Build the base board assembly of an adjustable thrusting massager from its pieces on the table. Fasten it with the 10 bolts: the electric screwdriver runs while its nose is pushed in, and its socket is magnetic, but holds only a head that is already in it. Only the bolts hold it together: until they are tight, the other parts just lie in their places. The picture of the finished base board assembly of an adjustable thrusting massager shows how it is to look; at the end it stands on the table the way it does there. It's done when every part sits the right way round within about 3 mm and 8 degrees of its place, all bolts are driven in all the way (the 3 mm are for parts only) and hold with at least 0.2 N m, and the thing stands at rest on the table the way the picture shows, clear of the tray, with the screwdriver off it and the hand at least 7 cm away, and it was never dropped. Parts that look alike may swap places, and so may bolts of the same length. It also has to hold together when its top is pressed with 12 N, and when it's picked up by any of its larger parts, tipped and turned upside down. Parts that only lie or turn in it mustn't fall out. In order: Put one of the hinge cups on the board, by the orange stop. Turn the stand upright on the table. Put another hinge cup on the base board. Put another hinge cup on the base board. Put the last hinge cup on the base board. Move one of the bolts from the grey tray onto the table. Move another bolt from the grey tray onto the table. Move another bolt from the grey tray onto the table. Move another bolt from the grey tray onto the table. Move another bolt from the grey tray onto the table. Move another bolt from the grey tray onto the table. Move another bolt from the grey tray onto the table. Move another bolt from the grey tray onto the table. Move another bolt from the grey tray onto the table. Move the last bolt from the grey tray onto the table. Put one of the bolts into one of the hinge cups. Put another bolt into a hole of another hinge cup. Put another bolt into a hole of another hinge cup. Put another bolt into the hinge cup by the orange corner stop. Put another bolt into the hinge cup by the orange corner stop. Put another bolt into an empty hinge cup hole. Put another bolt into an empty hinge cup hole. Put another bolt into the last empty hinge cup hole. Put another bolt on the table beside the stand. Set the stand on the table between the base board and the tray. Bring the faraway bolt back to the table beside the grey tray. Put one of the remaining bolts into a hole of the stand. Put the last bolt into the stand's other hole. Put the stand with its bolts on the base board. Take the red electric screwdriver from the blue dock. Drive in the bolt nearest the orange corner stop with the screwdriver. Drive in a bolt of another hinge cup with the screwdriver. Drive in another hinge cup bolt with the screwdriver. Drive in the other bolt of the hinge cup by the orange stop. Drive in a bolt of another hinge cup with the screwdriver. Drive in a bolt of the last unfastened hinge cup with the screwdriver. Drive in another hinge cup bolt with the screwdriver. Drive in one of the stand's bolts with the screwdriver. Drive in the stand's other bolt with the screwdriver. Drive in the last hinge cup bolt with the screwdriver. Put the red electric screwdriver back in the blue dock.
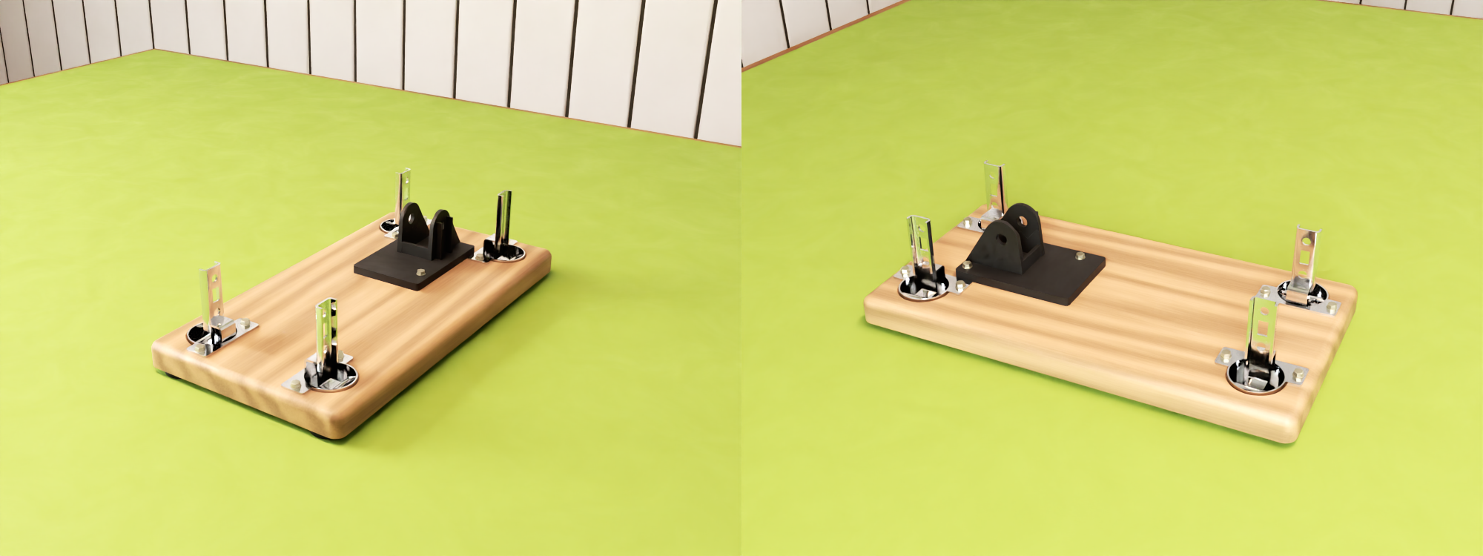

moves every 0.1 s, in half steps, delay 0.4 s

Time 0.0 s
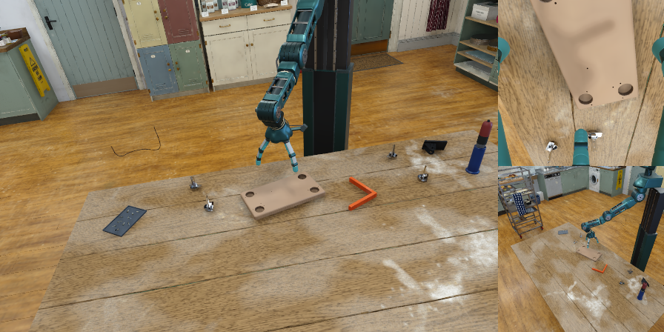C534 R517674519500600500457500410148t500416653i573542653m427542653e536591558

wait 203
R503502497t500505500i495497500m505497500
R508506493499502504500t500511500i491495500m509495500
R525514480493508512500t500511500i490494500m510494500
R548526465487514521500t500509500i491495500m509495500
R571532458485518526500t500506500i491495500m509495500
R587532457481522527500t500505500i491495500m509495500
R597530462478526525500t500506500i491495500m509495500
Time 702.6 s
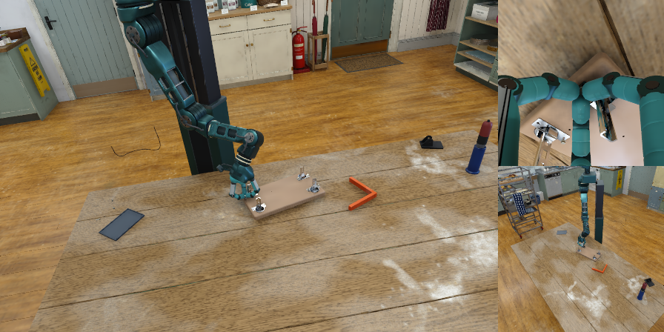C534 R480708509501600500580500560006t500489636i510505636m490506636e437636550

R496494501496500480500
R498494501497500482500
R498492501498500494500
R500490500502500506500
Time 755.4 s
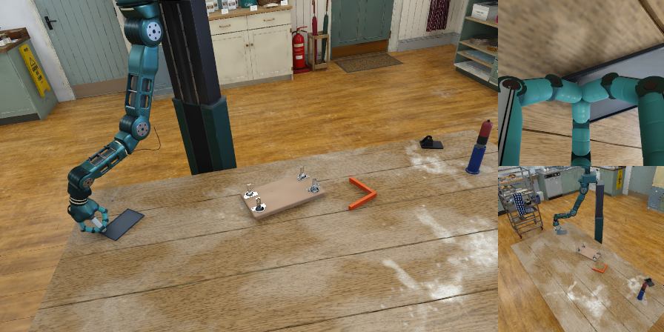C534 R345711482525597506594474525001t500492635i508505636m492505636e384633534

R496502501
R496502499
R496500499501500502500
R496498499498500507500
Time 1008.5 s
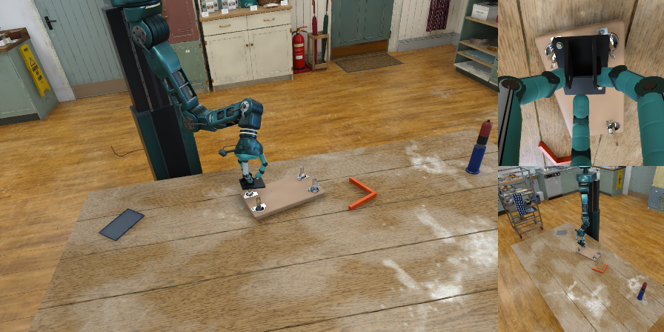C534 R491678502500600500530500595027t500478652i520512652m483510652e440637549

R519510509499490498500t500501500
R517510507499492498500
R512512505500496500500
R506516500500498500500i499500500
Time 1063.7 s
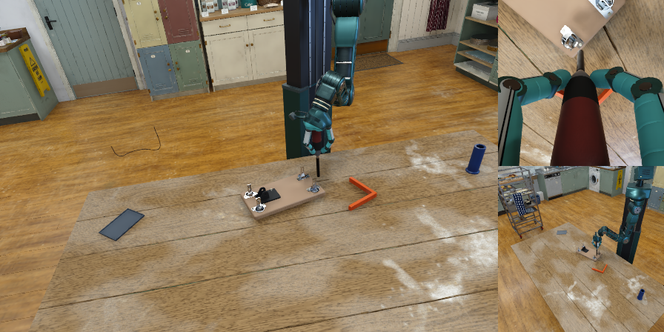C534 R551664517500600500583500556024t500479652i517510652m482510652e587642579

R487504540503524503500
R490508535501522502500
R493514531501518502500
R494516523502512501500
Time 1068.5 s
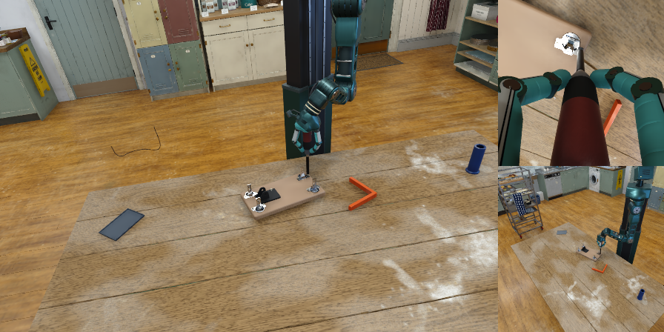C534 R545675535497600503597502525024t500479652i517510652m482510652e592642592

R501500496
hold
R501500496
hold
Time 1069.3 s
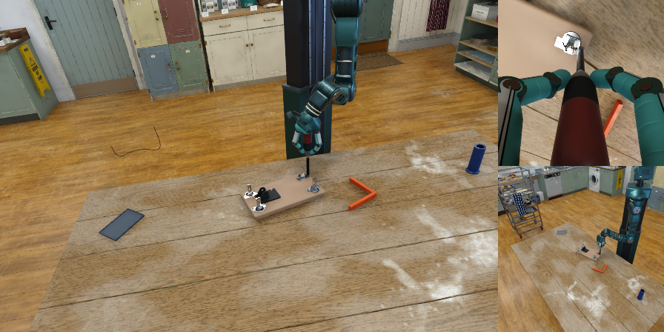C534 R545675535497600504597502525024t500479652i517510652m482510652e592642592

hold
hold
hold
hold
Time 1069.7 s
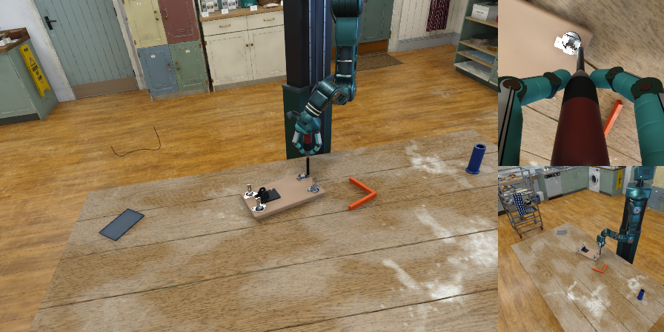C534 R545676535497600503597502525024t500479652i517510652m482510652e592642592

hold
hold
hold
hold
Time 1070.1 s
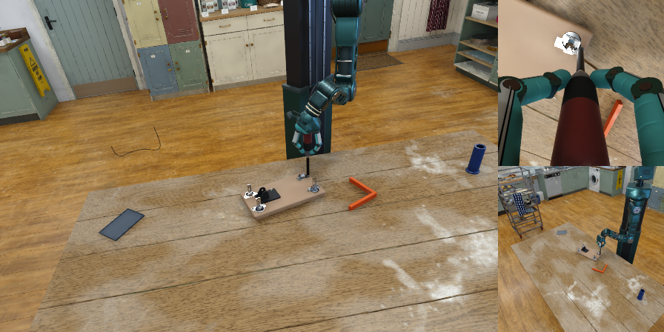C534 R545676535497600503597502525024t500479652i517510652m482510652e592642592

R500498500
R499498502
R495498504
hold
hold
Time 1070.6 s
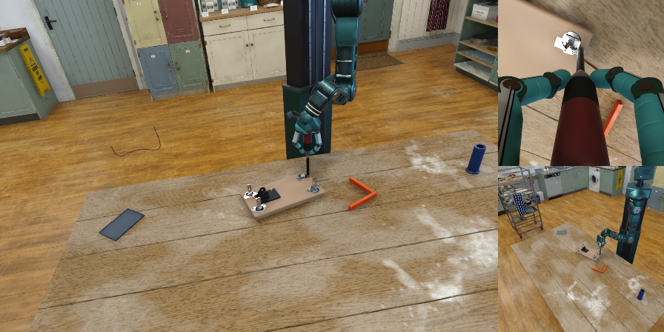C534 R545676535497600503597502525024t500479652i517510652m482510652e592642592

R502500499
R503500497
hold
hold
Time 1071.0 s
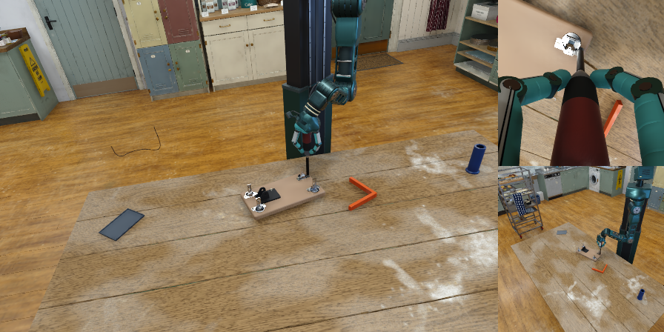C534 R545675535498600503597501525024t500480652i517510652m482510652e592642592

hold
hold
hold
hold
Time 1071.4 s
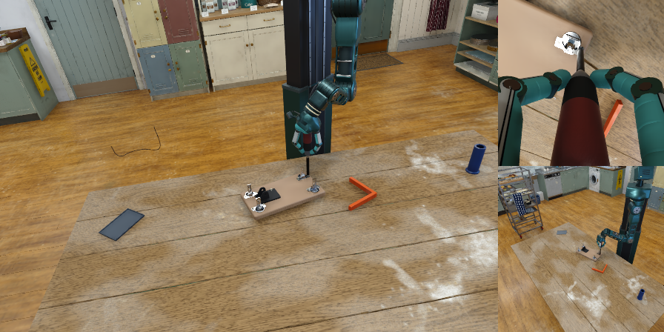C534 R545676535497600503597502525024t500479652i517510652m482510652e592642592

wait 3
R500496500
R500488500
R500474500
R500458500
R501450498
R503452497
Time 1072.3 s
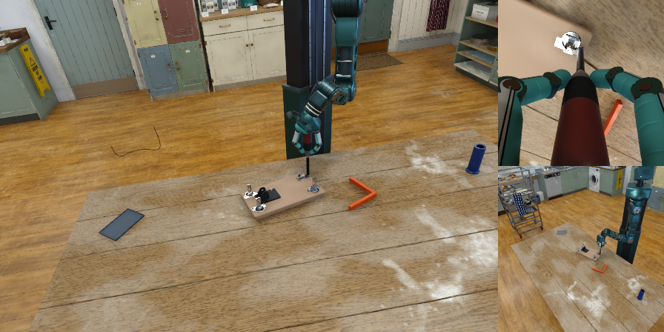C534 R545675535497600503597502525024t500479652i517510652m482510652e592642592

R505466496
R505484496500500500500
R506504498
R502518501
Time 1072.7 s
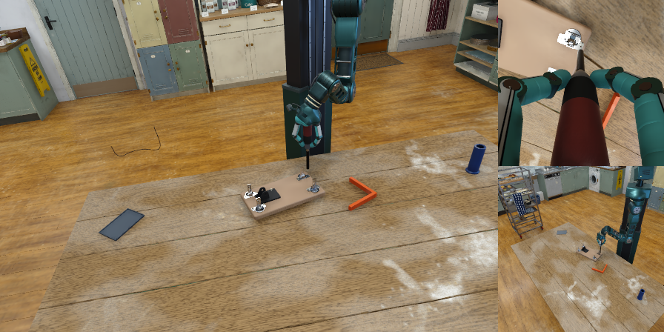C534 R545667535497600503597502525024t500479652i517510652m482510652e590642588

R501524502
R500526500
R500522500
R500514500
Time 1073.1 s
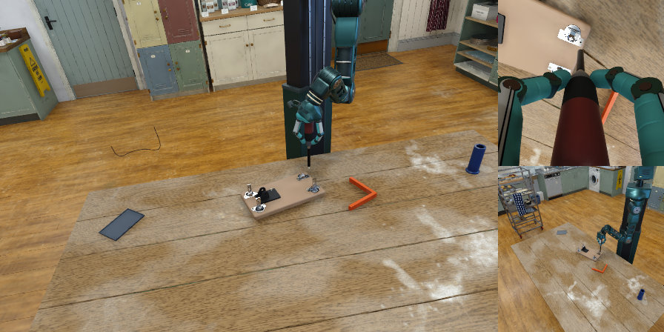C534 R546665534497600503597502525024t500479652i517510652m482510652e589642586

hold
hold
hold
hold
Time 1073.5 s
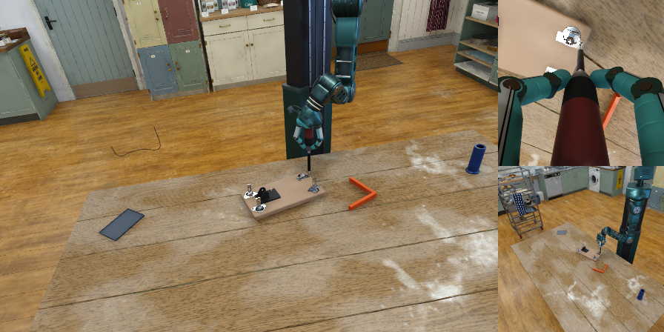C534 R546670534497600503597502525024t500479652i517510652m482510652e591642589

hold
hold
hold
hold
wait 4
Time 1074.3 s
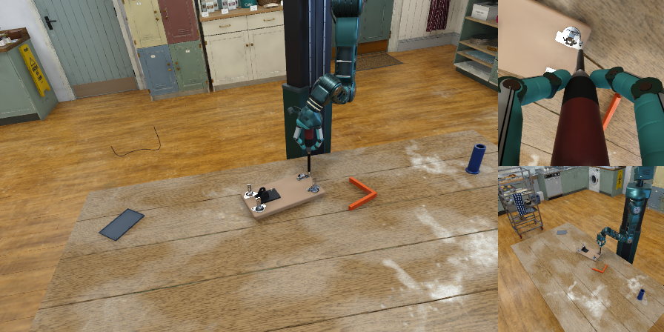C534 R546671534497600503597502525024t500479652i517510652m482510652e591642590

hold
hold
hold
hold
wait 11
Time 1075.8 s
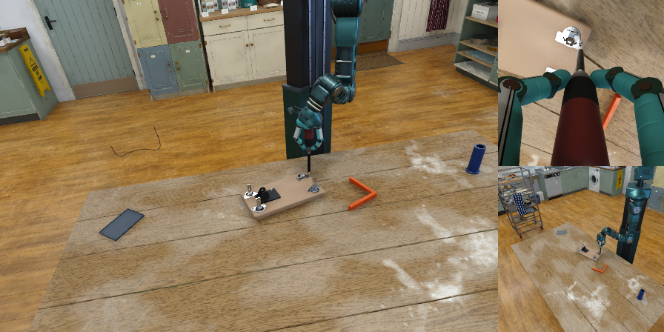C534 R546671534497600503597502525024t500479652i517510652m482510652e591642590

hold
hold
hold
hold
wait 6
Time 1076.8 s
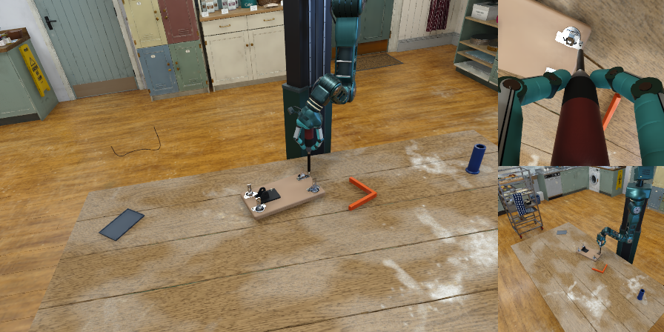C534 R546671534497600503597502525024t500479652i517510652m482510652e591642590

hold
hold
hold
hold
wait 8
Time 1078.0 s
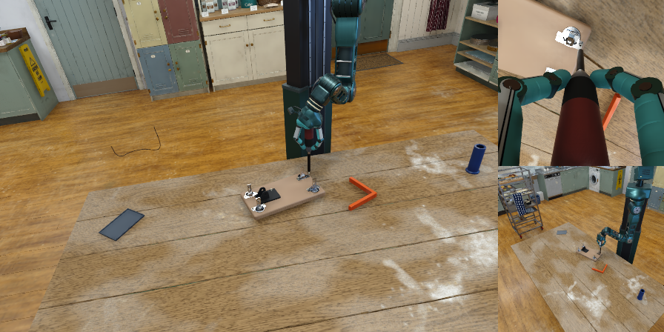C534 R546671534497600503597502525024t500479652i517510652m482510652e591642590

hold
hold
hold
hold
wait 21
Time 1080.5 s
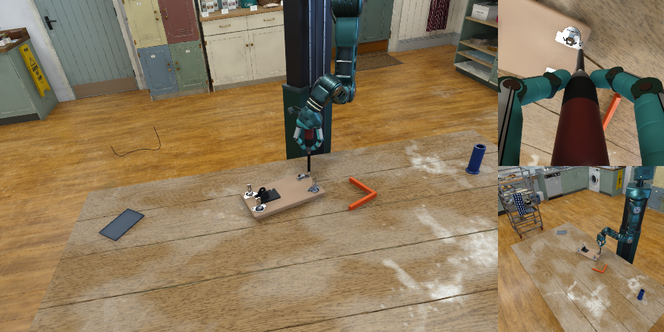C534 R546671534497600503597502525024t500479652i517510652m482510652e591642590

hold
hold
hold
hold
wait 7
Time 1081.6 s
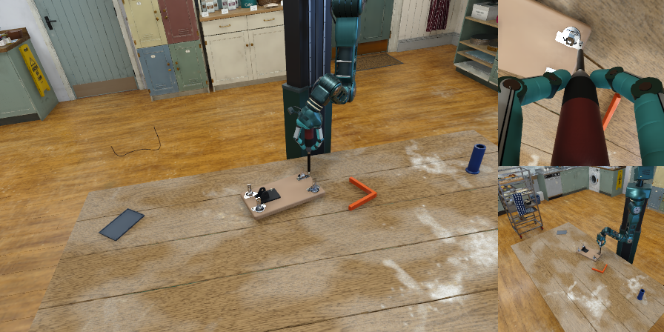C534 R546671534497600503597502525024t500479652i517510652m482510652e591642590

hold
hold
hold
hold
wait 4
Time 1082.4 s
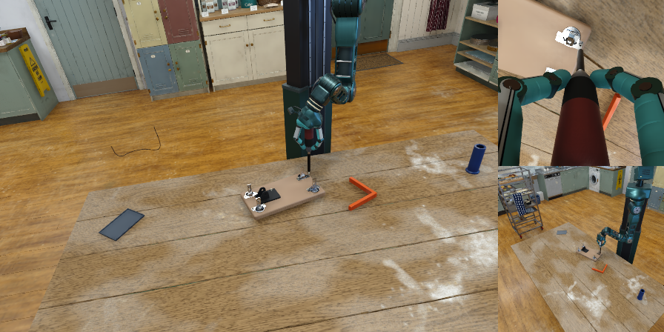C534 R546671534497600503597502525024t500479652i517510652m482510652e591642590

hold
hold
hold
hold
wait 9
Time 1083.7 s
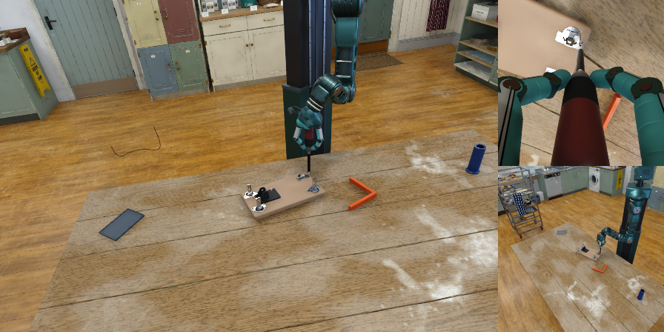C534 R546671534497600503597502525024t500479652i517510652m482510652e591642590

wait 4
R500500500
R499502502
R497506503
R497506503
R497506503
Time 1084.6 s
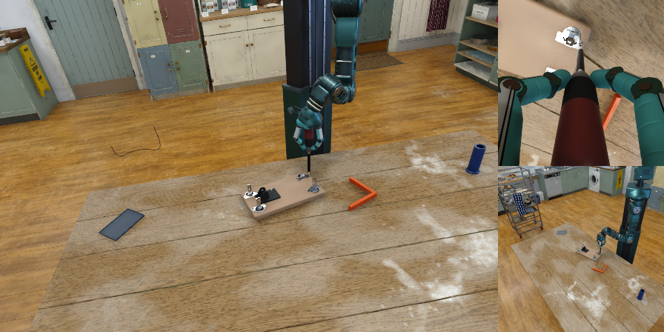C534 R546671534497600503597502525024t500479652i517510652m482510652e591642590

R497504503
R499504502
hold
hold
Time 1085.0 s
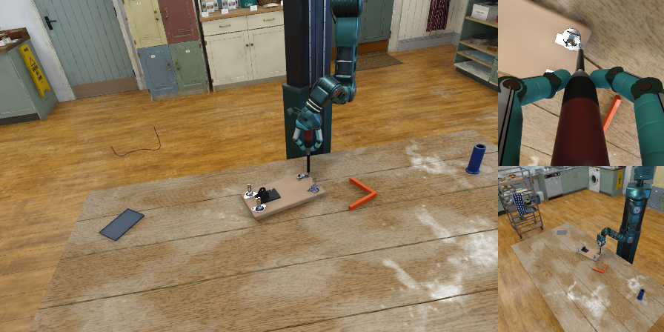C534 R546672535497600503597502525024t500479652i517510652m482510652e591642590

hold
hold
hold
hold
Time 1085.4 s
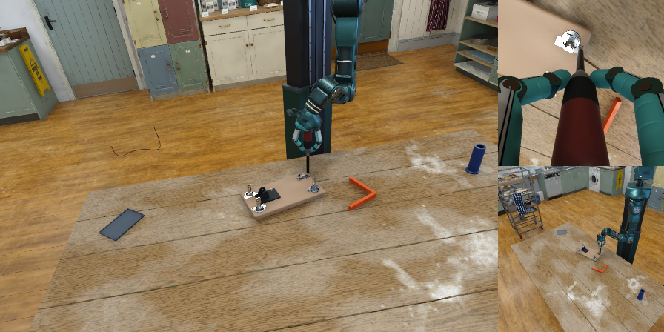C534 R545673535497600503597502525024t500479652i517510652m482510652e592642591

hold
hold
hold
hold
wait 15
